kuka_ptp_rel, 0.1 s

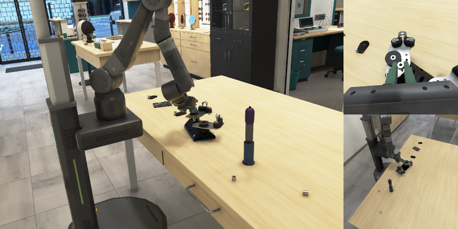R joints 45 47 110 85 48 -149, 429 -139 113, 67 39 -64, 49 -87 -1, 14. Torso joints 480. Base. Camera -254 -1373 619, 39 85 -35, 90 -44 -7

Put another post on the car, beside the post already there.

PTP_REL {A1 0.19, A2 1.11, A3 -0.15, A4 0.64, A5 0.00, A6 -1.27}
GRIP(0.1)
